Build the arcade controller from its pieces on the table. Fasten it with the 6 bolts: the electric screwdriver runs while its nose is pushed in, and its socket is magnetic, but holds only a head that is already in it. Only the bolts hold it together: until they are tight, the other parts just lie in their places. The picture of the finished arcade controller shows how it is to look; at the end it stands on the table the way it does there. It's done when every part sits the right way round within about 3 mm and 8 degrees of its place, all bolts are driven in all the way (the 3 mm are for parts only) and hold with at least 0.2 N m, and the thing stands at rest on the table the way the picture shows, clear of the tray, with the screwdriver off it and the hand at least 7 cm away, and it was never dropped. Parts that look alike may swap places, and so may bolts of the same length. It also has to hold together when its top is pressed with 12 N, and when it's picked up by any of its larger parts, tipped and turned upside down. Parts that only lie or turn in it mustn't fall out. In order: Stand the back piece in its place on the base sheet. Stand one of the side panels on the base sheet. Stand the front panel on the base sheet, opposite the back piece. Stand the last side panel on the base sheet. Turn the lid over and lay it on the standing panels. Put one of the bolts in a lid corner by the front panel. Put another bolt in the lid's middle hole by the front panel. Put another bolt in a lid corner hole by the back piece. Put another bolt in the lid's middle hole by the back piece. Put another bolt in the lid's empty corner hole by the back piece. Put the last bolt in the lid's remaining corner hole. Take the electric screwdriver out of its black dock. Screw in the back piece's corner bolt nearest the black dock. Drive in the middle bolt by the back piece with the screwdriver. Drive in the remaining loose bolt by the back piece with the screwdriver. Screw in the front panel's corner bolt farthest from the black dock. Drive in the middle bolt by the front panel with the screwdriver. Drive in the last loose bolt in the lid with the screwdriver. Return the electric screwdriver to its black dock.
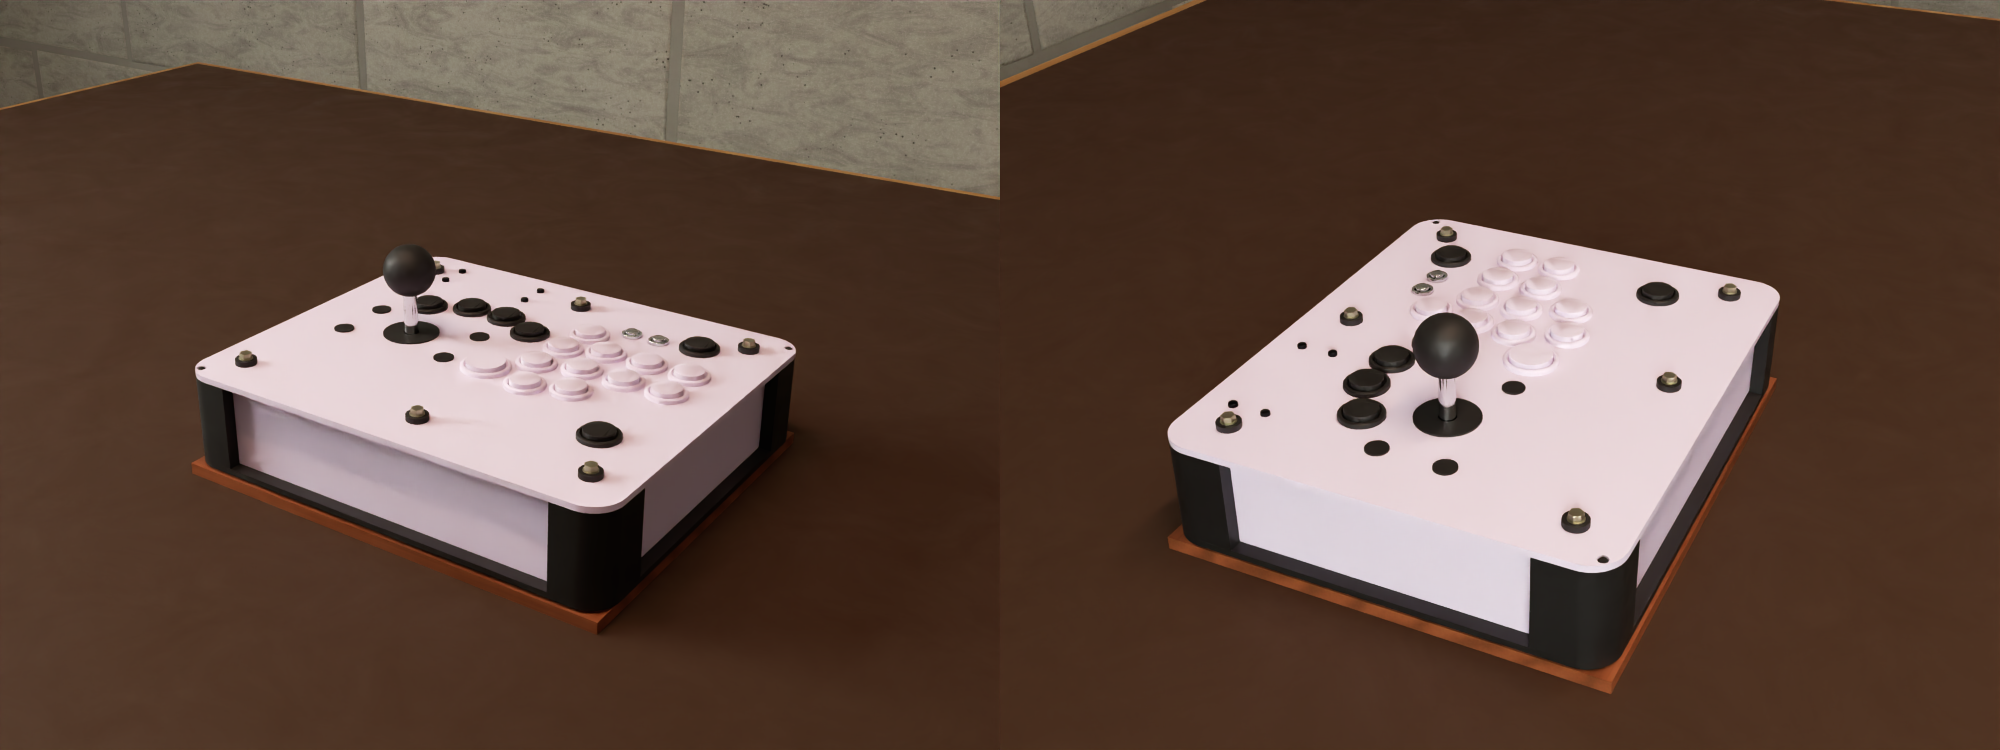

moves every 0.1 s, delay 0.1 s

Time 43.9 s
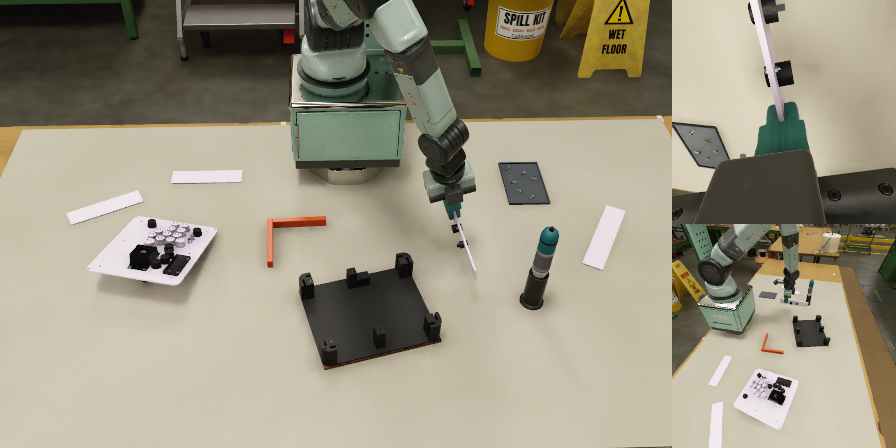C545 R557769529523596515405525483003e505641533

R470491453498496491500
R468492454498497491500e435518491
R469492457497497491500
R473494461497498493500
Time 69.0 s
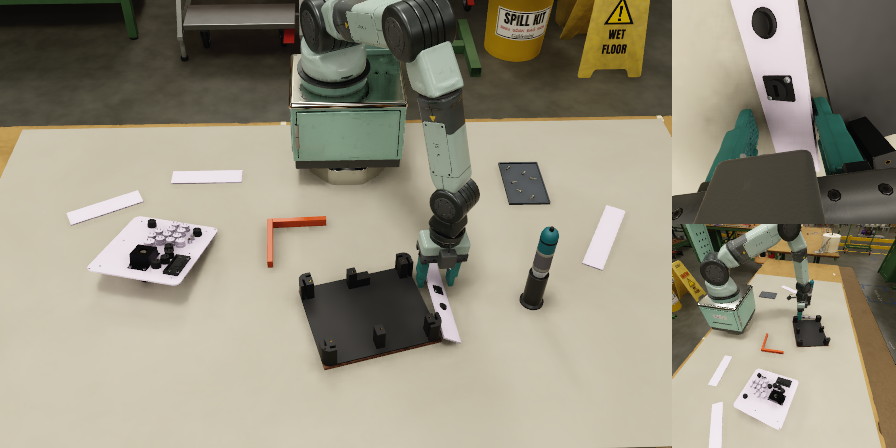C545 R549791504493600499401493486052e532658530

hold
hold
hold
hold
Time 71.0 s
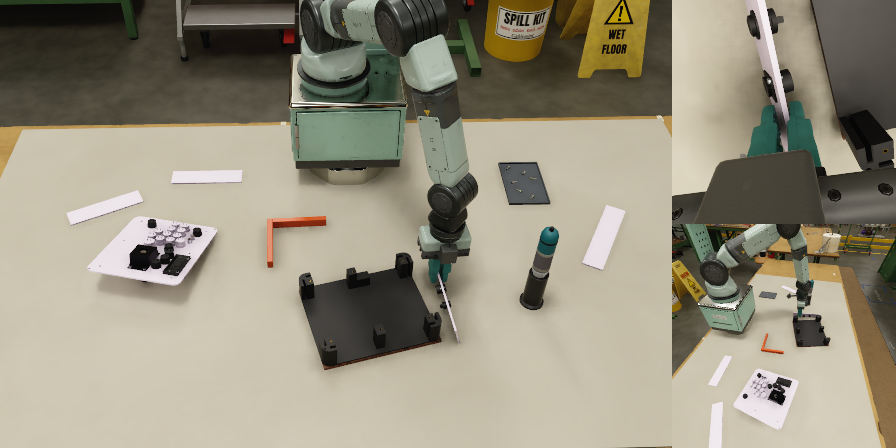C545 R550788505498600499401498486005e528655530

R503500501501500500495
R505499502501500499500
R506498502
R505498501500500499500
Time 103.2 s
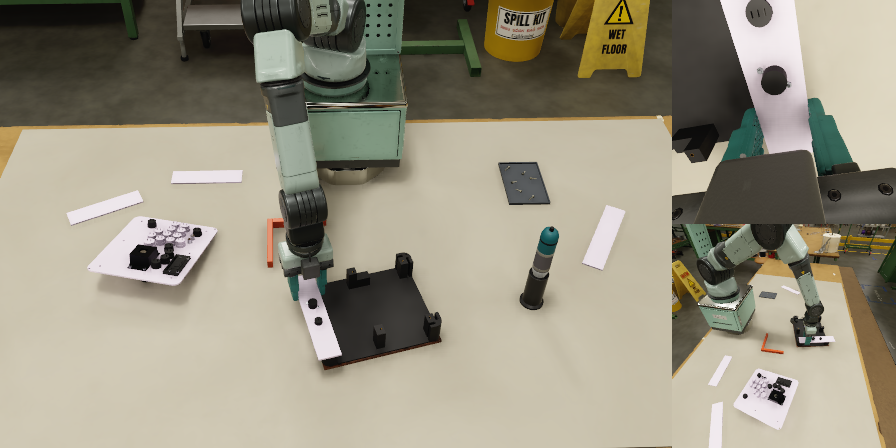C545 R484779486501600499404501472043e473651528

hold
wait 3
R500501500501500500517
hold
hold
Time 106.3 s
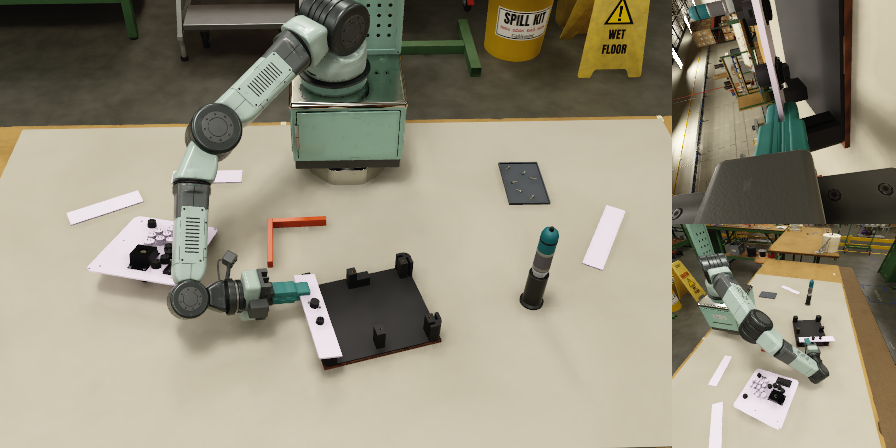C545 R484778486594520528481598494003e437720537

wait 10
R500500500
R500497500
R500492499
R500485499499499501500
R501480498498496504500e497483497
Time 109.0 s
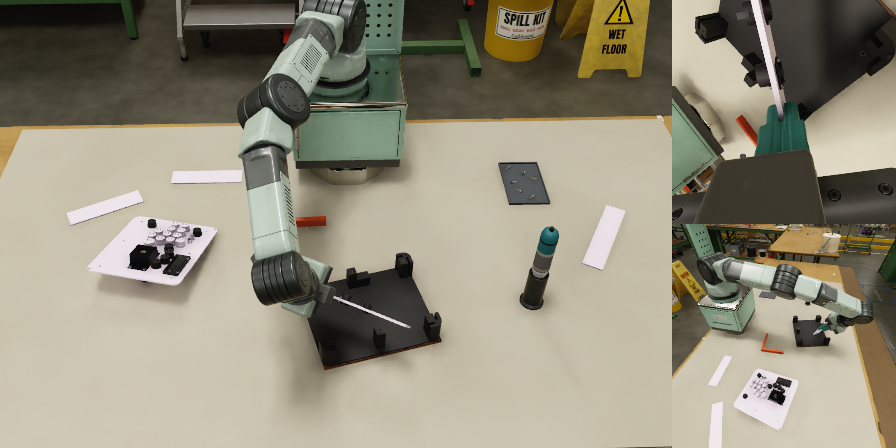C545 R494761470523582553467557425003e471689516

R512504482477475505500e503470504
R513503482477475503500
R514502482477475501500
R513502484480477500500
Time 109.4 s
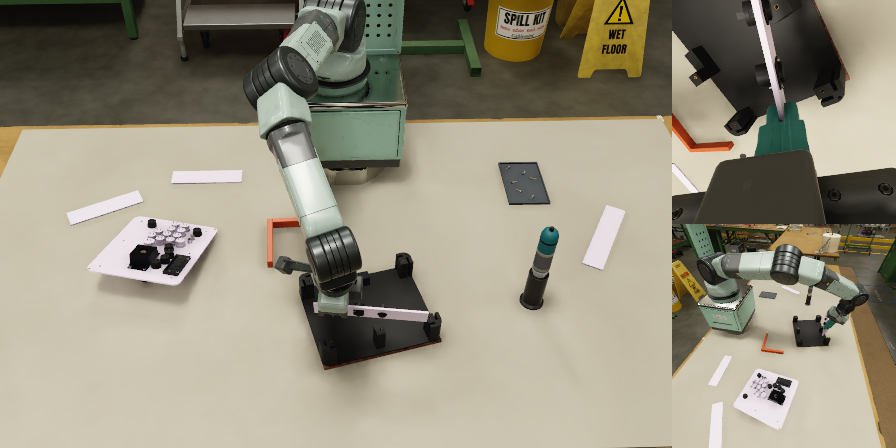C545 R499763462500596527496527404003e474677518

R511505487483481499500
R508508490488486498500
R505510494493492498500
R503509498496496499500
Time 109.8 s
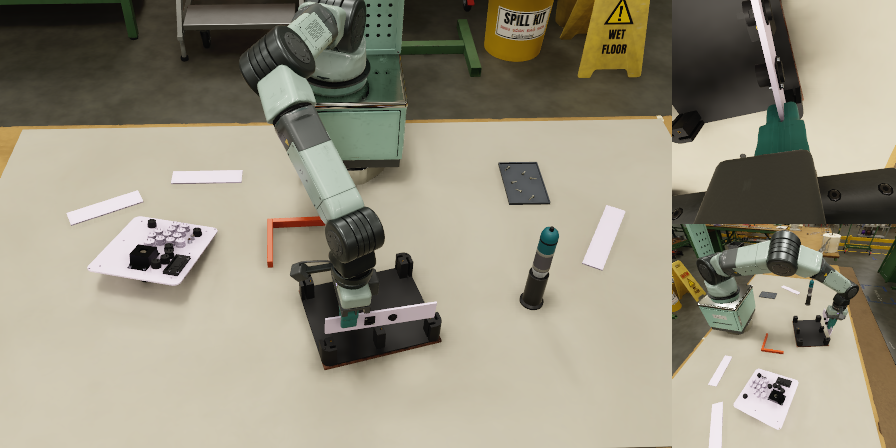C545 R504766456497600501525502403003e472670520

R501507499
R500505500
hold
R500501500
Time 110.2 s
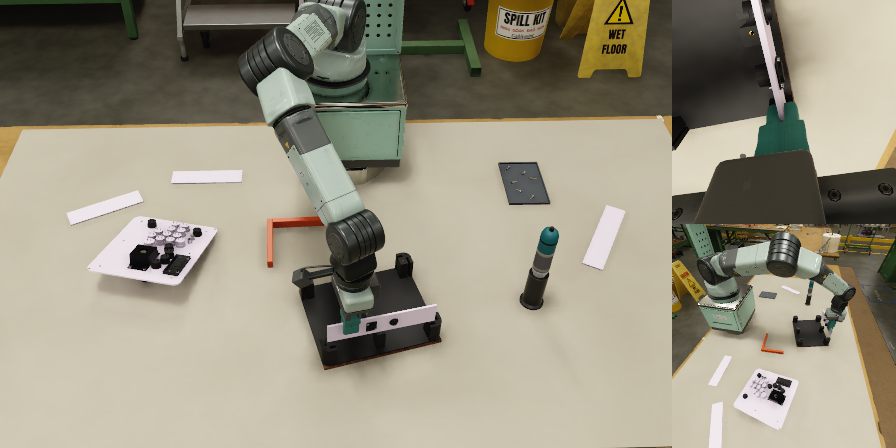C545 R504768456497600499527500404003e472671520

hold
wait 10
R500501500
R501503500
R501504500500500501500
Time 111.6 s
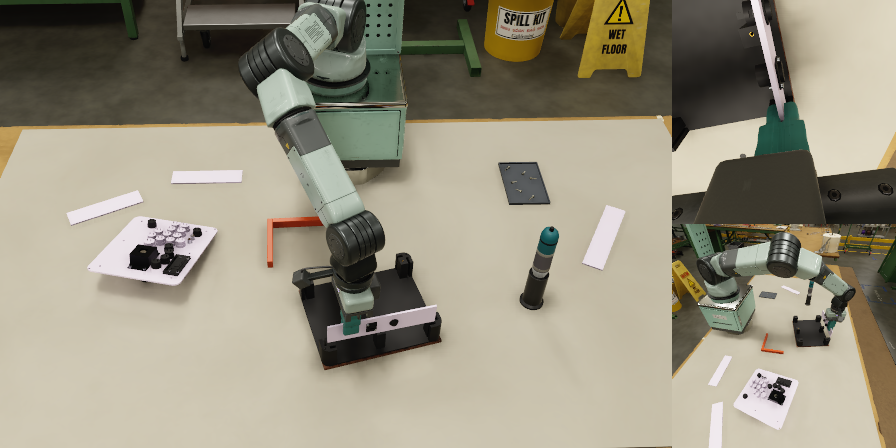C545 R504769456497600499527500404003e472671520

R501505500
R501505500500500501500
R500504500500500501500
R500502500
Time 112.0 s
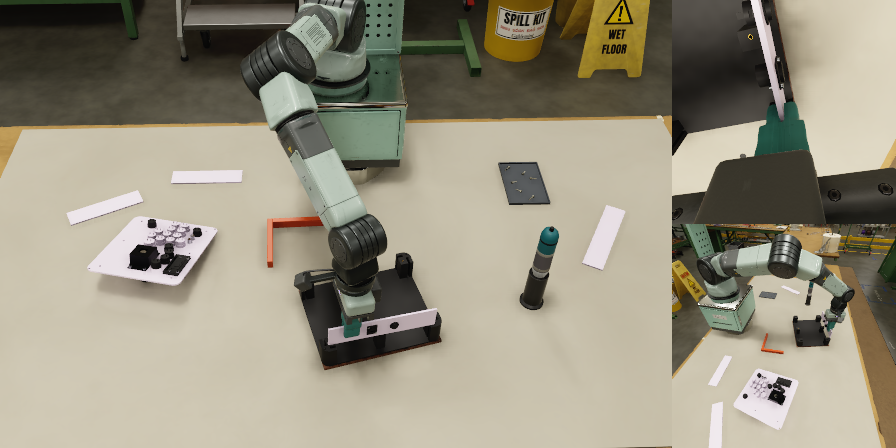C545 R505771456496600499527500404003e473672519

R500502500500500501500
R501502501
R501502501500499501500
hold
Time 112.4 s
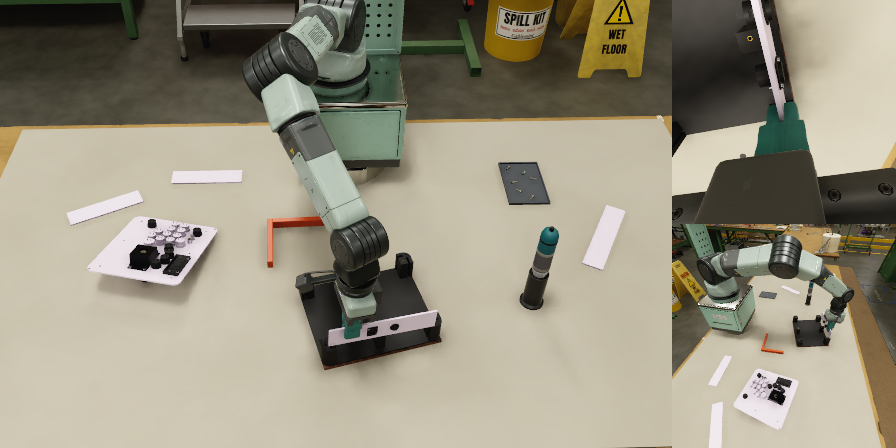C545 R505772456495600499527500404003e474673519

R500501501500498501500
hold
R499502500499498501500
R500502500499498501500e498502500
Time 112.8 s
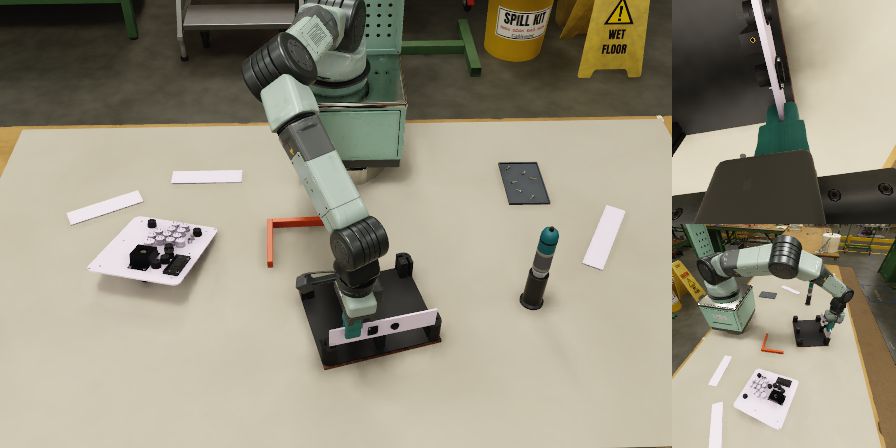C545 R505772456496600499528500404003e473673519

R500502501500498501500
hold
R500501500
R501502500
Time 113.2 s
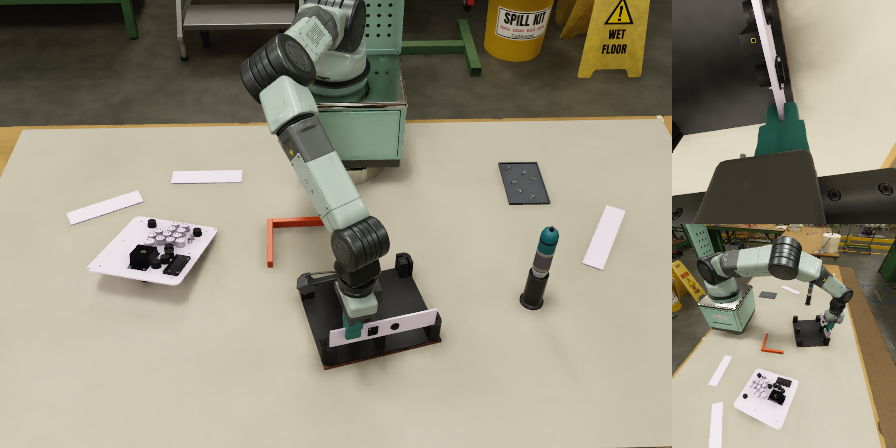C545 R505772456495600498530500405003e473673519

R502502500501500499500
R502502500
R501502499500500498500
hold
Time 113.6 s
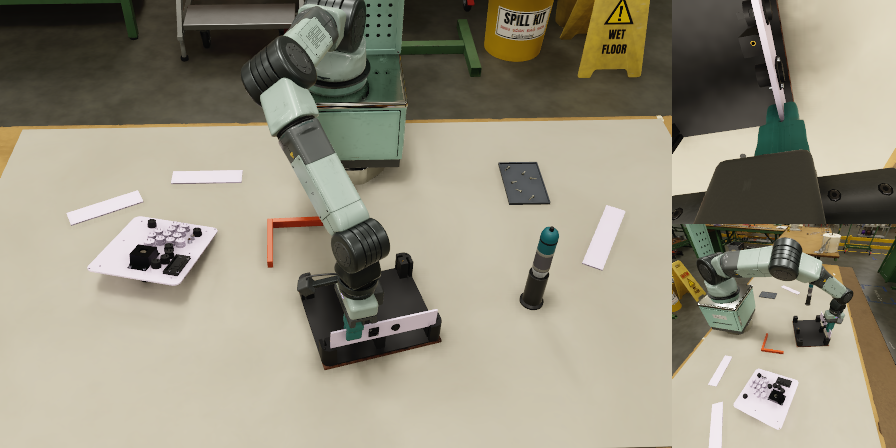C545 R506773456496600499530501405003e473674518

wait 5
R501501501
hold
R501502501501500499500
R501502501501501499500
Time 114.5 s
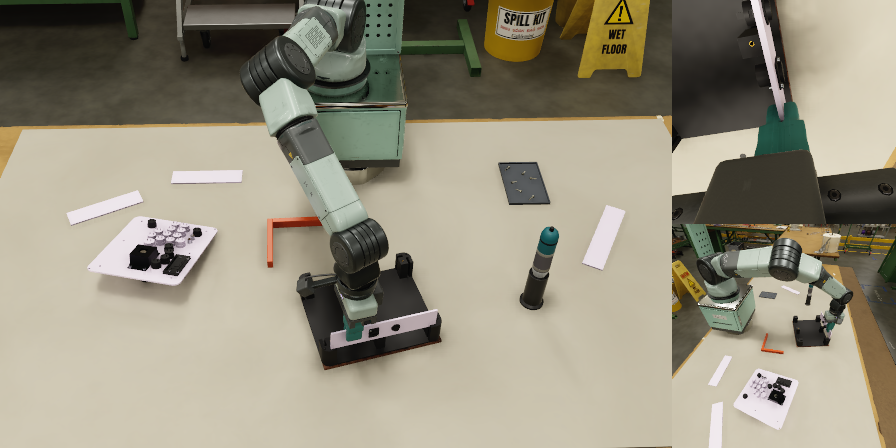C545 R506773456497600499530500405003e473674518

hold
R501502502
hold
R501503502501501499500
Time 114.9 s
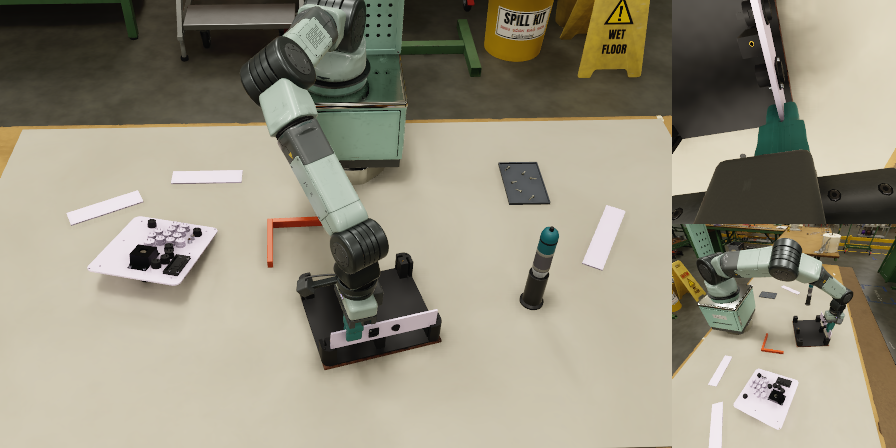C545 R506773456497600499529500404003e473674518

R501502502
R501503503
R501502503500502499500
R501501502
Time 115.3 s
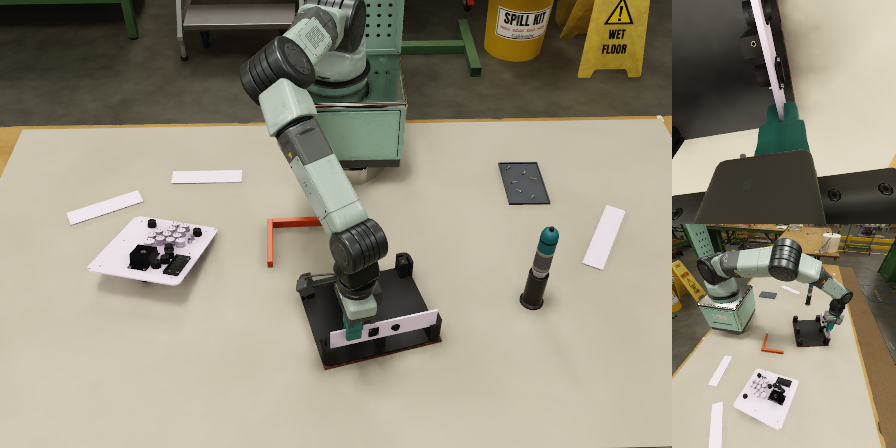C545 R506774456497600499528500404003e473674518

R500501501
R500502499501499499500
hold
hold
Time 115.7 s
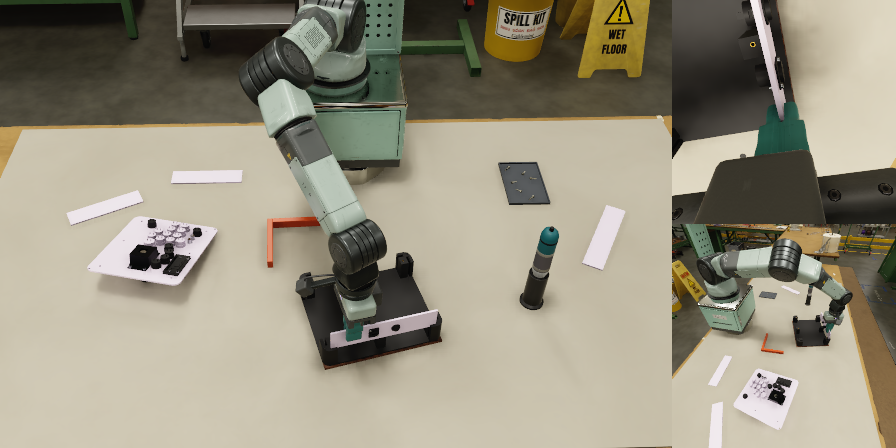C545 R506774456498600500529500404003e472675519

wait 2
R500500500
hold
R500502500
R499505499500500499500
R499506499
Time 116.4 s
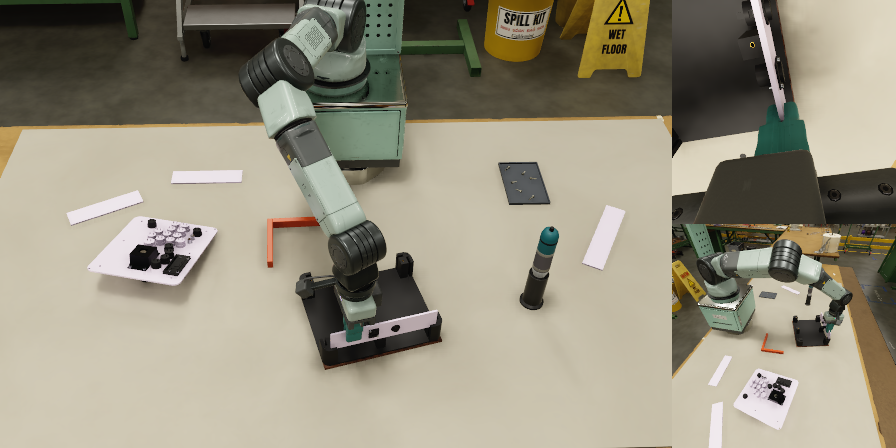C545 R506775456498600500529500404003e472676518

R500506500
R500506500
R500506500
R500506500
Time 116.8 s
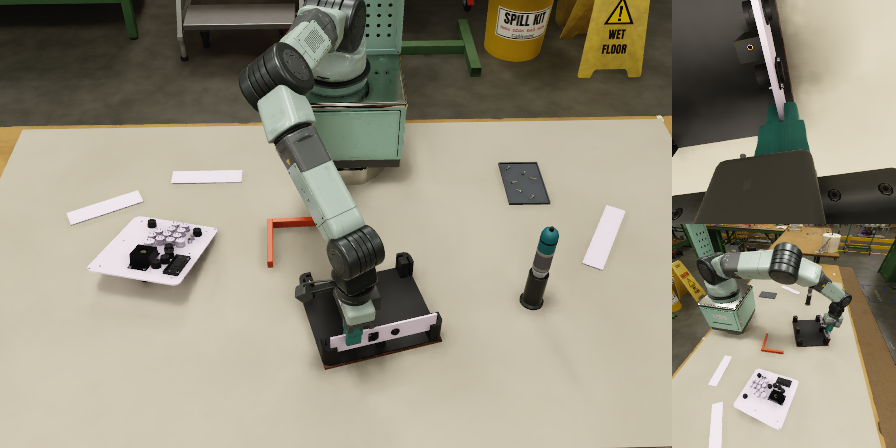C545 R506778456499600500529500404003e472677518

R500506500
R500506500
R500505500
R500506500
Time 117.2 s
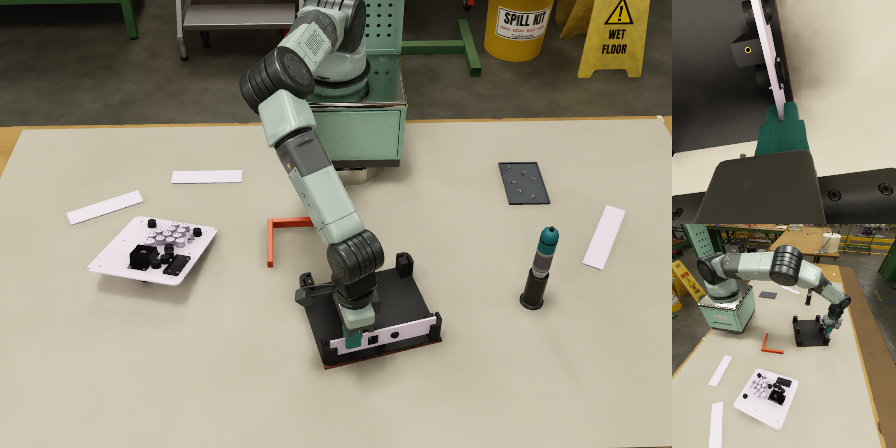C545 R506780456499600500529500404003e472679518

R500507500
R500507500
R499506500
R499505500
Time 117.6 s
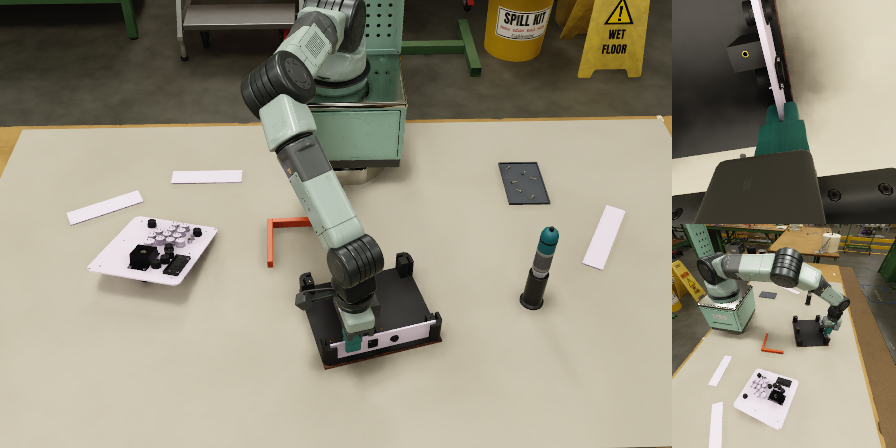C545 R506783456499600499529500404003e473680517

R499505500
R500504500
R500503500
R500504500
R500500500
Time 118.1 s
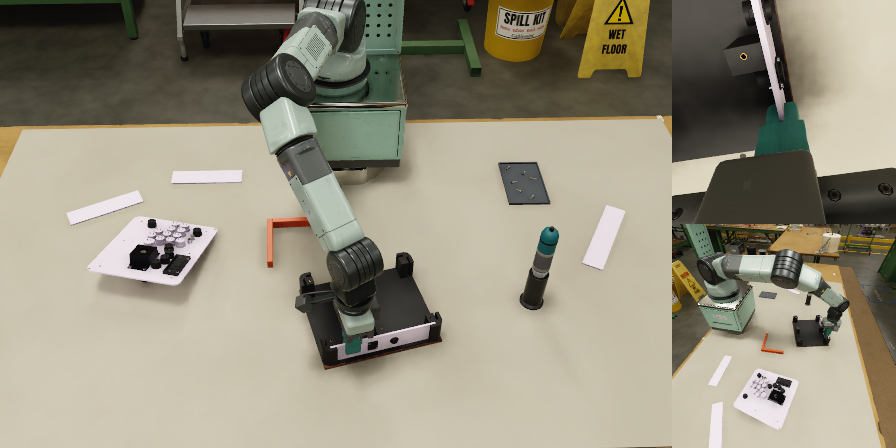C545 R506784456499600500529500404003e473681517

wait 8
R500500500500500500514
R500500500500500500511
hold
hold
hold
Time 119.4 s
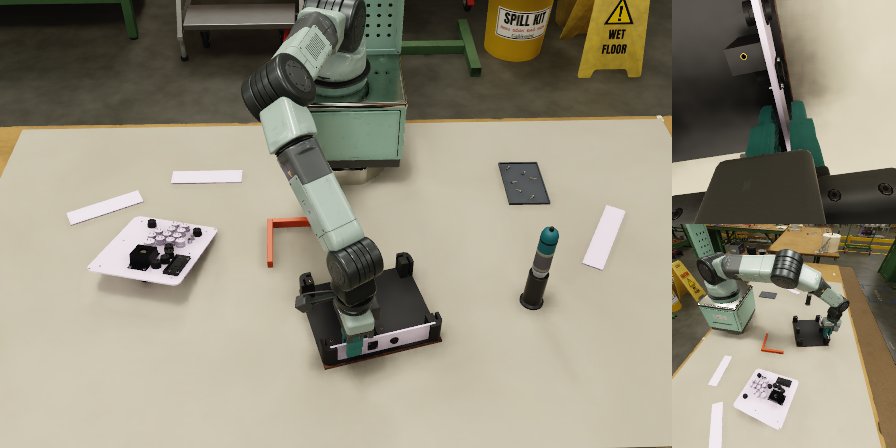C545 R506784456499600499529500404014e473681517

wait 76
R500498500
R500496500
R500491500
R499486500
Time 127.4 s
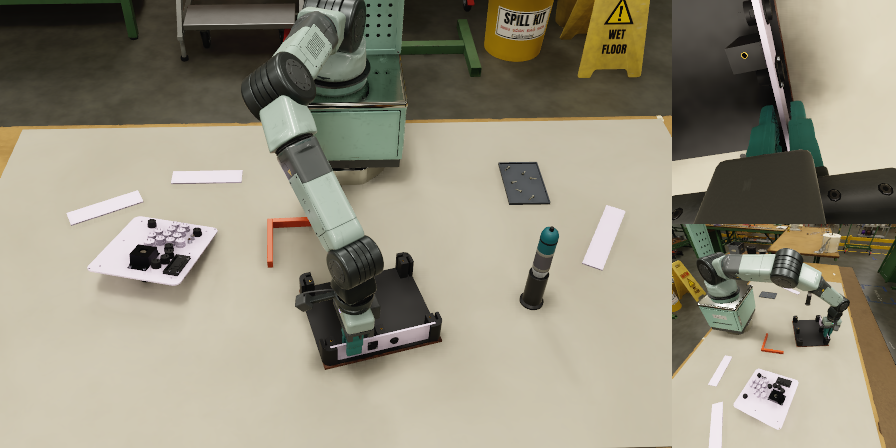C545 R506782456499600500529500404014e473680517

R496482502500502500505
R490483506501505500500
R481486512500509500500
R472490519500513500500
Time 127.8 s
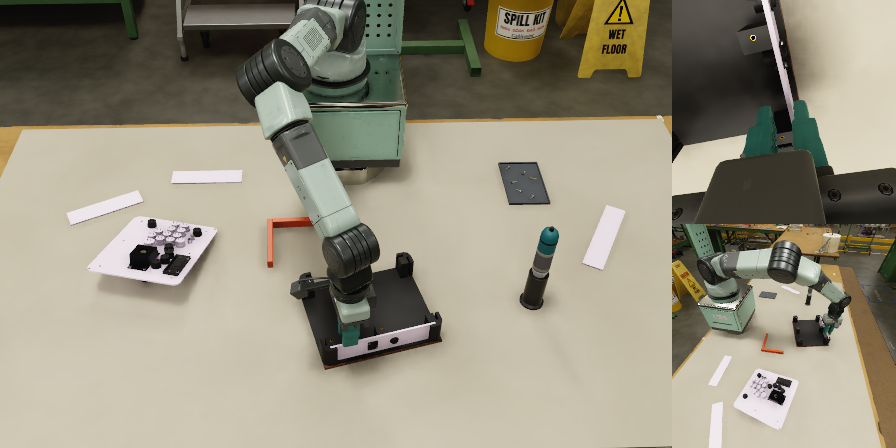C545 R502776459499600500522500403019e469673520

R463494524500516500504
R458497528501519500500
R456499531500521500504e471480521
R455500532500522500500
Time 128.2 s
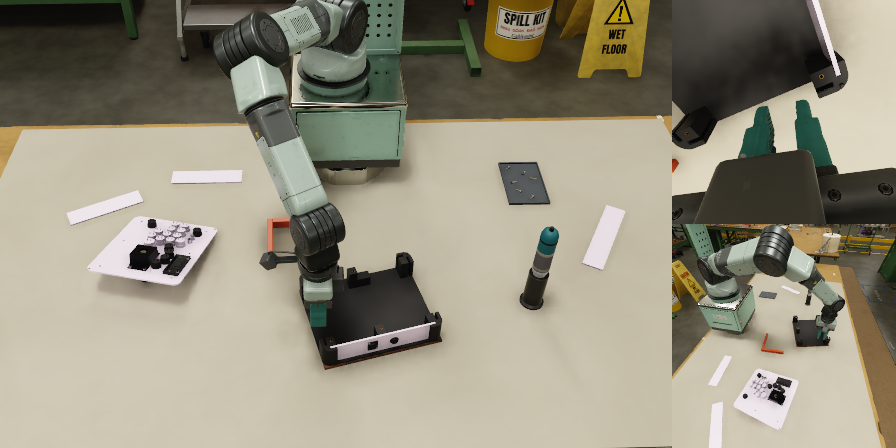C545 R485774470499600500496500400027e458664527

R456499533500523500504
R457499534501524500500
R458498535501525499505
R459497534500525499500
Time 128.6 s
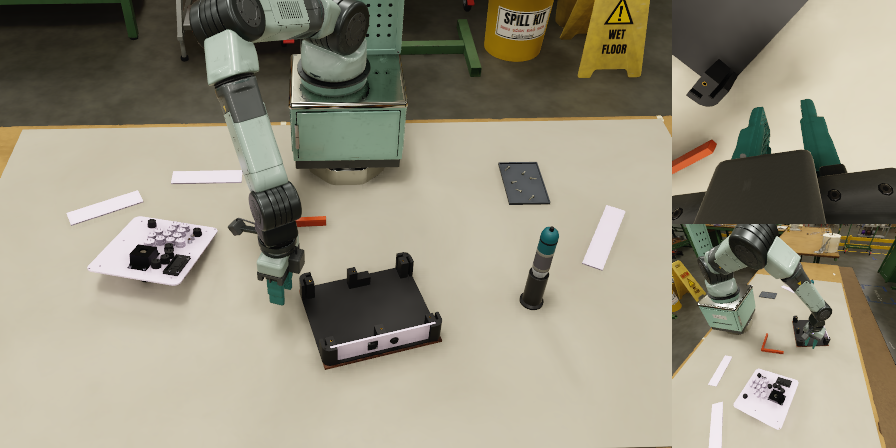C545 R469774482499600500467500406036e451657534

R458496536500526500505
R459497537500527500500
R458497538500528500505
R458497538501528500500
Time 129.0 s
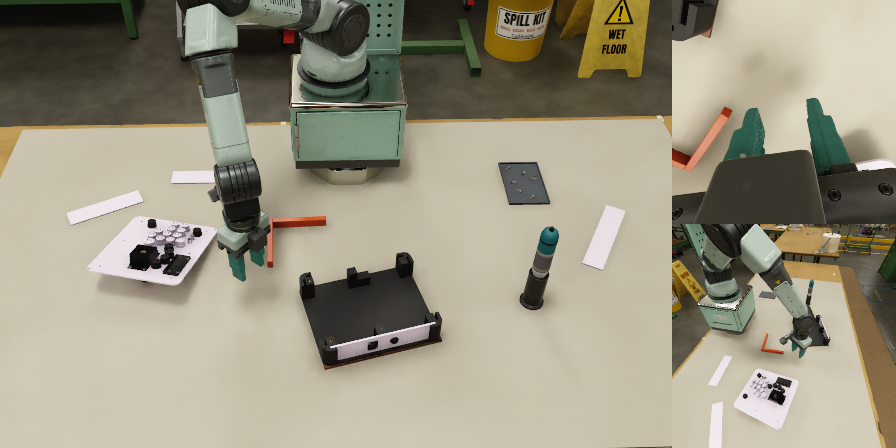C545 R450772499500600500430500428046e443648547

R458497537501529500506
R457498537500531500500
R458498536500531500506
R461499536500531500500e485494525
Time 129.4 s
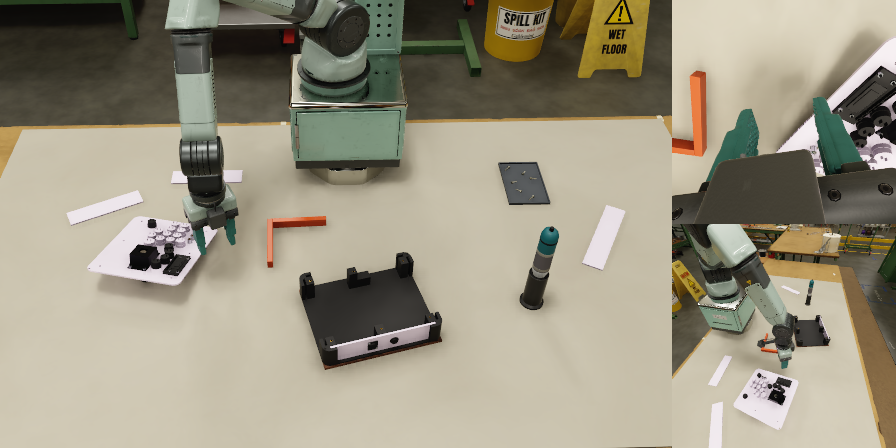C545 R435771512500600500409500459057e439644555

R460499536500532500505
R458501537500532500500
R457502536501531500503
R458503535501531500500
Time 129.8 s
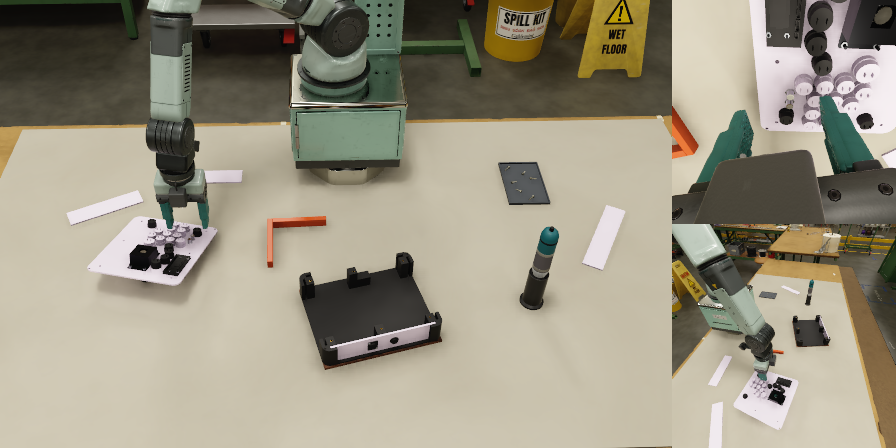C545 R418771527500600500400500503066e433642565

R458504534500531500500
R458505534500530500500
R457506535500529500500
R456507536500529501500
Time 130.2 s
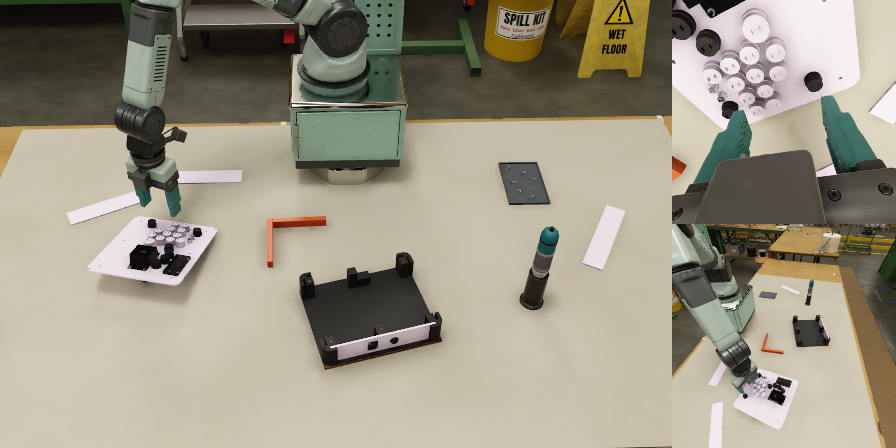C545 R400773541501600500411500545065e427644574

R457508536500527501500
R458509536500526500500
R462512535500524500500
R466514531500521500500
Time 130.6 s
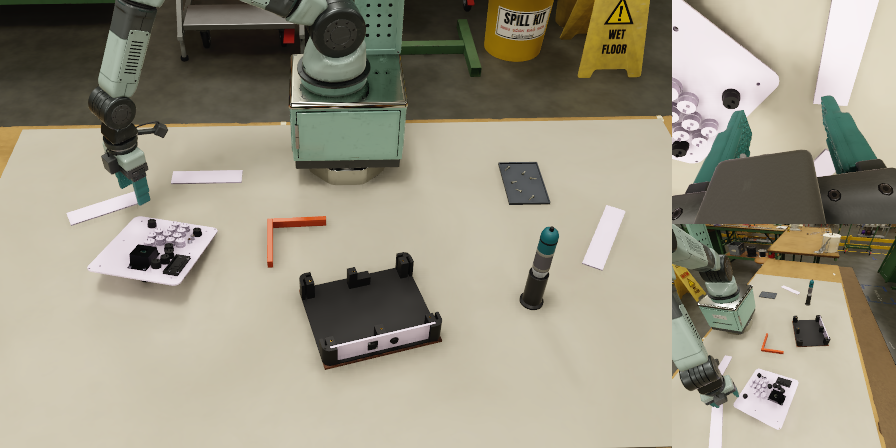C545 R382777557500600500435500576065e420649582

R474514522500515501500
R481515515500510501500
R490512508500505500500
R496510504500503500500
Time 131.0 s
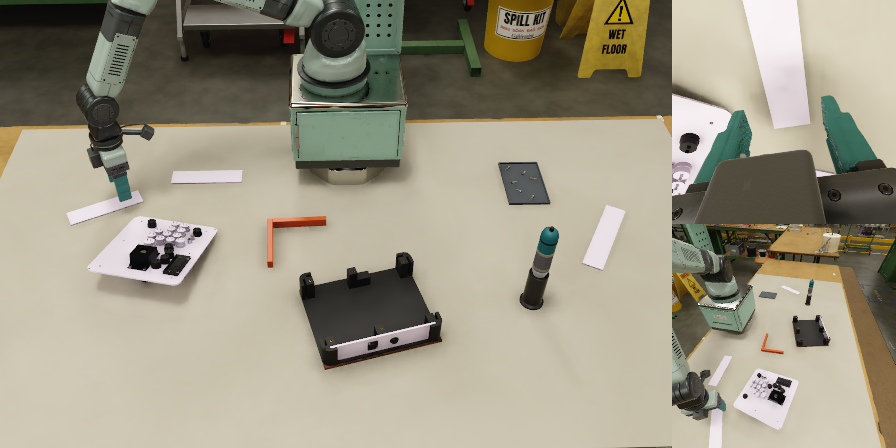C545 R372783566500600500452500588065e414658588

R500506500
hold
R500500499
hold
hold
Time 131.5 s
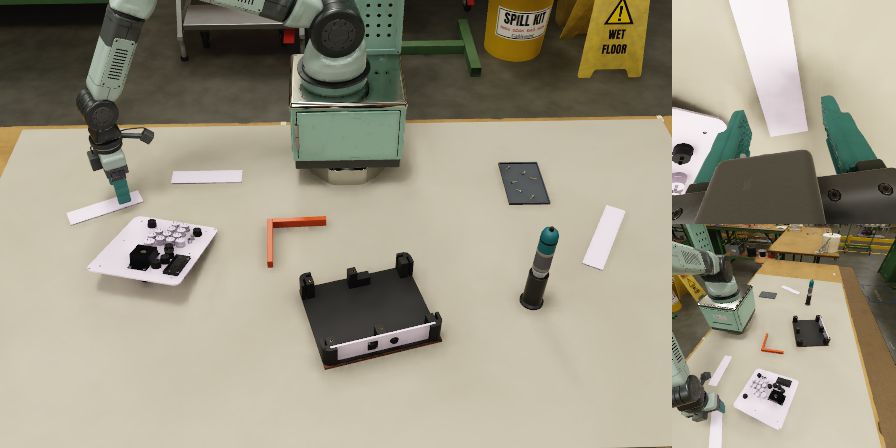C545 R372785566500600500453500588065e413659587

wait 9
R500501500
R500503500500499500503
R500505500
R500506499500500500500
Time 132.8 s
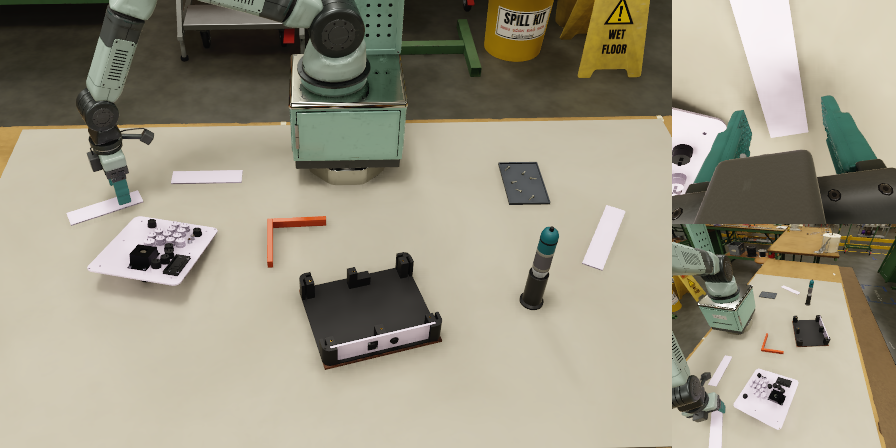C545 R372785566500600500452500588065e413659587

R500506499
R500506500500500500493
R500505500
R500505500
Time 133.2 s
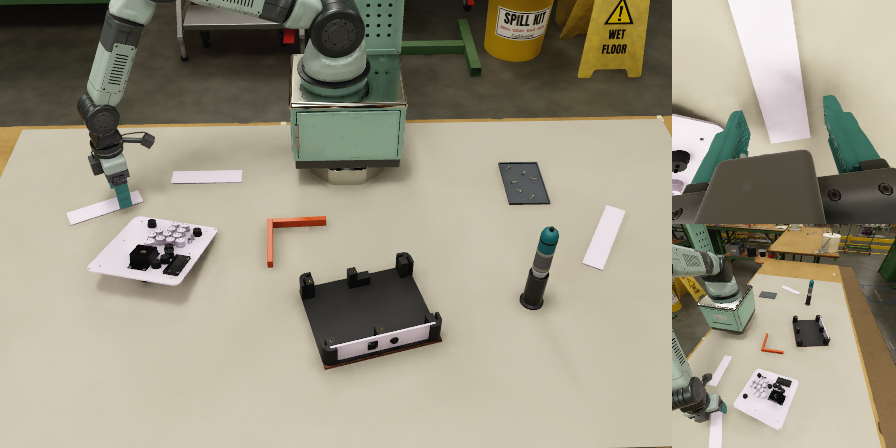C545 R372788565500600500453500588065e413661587

R500505500
R500506500
R501506500
R501505500
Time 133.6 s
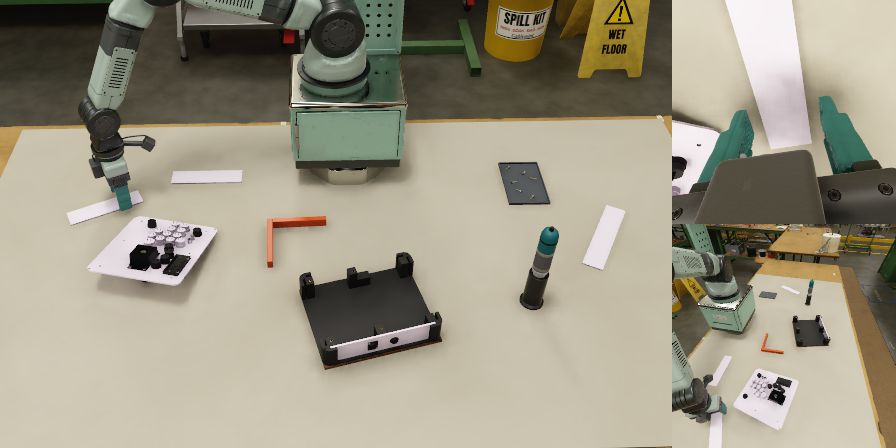C545 R372790565500600500452500588061e412663586

R500504501500500500503
R500504500
R500503500
R500502500500500500495
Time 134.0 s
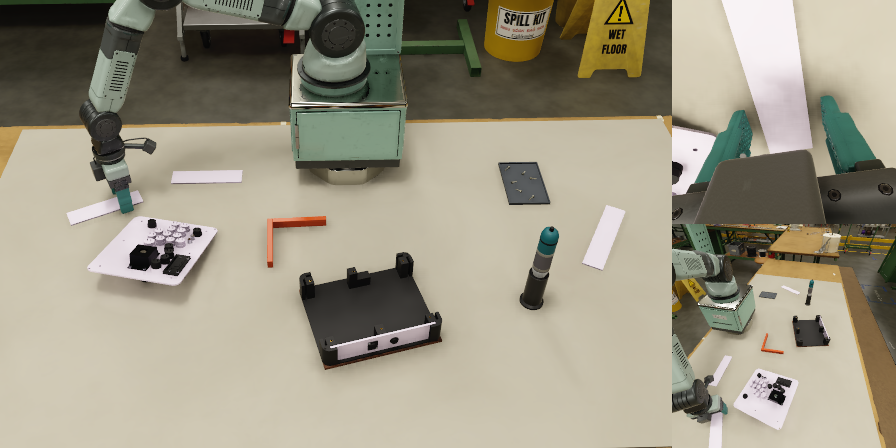C545 R372792565500600500452500588064e411664586

R500502501
R500502500
R500502500
R500500500
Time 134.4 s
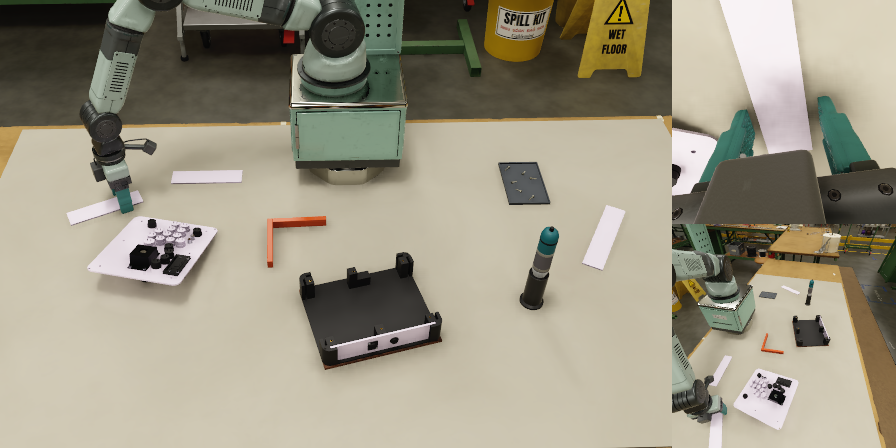C545 R372792565500600500452500588059e411665586

R500500500
hold
hold
hold
hold
R500500500500500500476
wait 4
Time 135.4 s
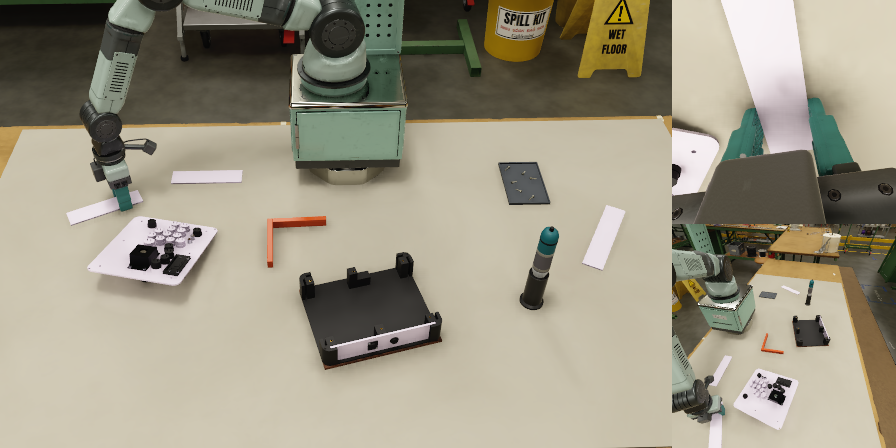C545 R372792565500600500452500588043e411665586

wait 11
R500498500
R500494499
R503487498500499500500
R508482496
R516478493500497500500
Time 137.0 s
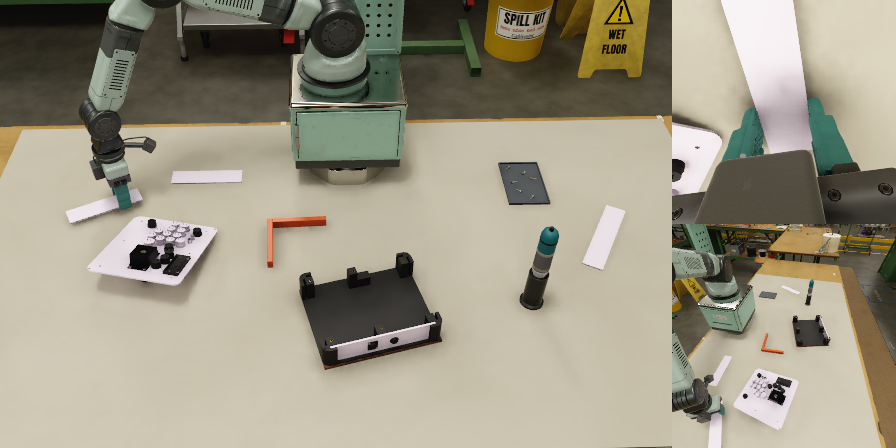C545 R373789565500600500452500588043e413660586

R525476489500495500500
R535477485500492500500
R543480483500491500500
R547483483500489499500
